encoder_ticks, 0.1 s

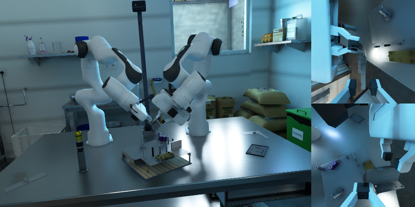R joints -11 3 42 132 65 39 -110, 511 -19 266, 1 70 -71, 100 -1 0, 1. L joints -34 17 62 125 48 36 -3, 568 35 274, -1 -72 -69, -18 68 -71, 24. Camera 1630 -83 572, -98 9 -20, 10 99 -6
1928,2088,2523,3550,2788,2494,801,1,1661,2240,2757,3467,2597,2463,2019,24

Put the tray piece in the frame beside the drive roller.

1928,2087,2523,3550,2790,2495,799,0,1681,2260,2749,3466,2589,2439,2020,24
